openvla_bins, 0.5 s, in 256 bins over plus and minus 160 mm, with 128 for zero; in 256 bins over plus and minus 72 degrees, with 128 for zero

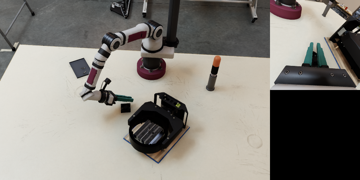R -26 48 1621, 85 11 52, 44 40 -80, 12. Camera 1267, 0 -68 -73

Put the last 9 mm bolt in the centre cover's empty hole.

131 126 126 85 81 100 38
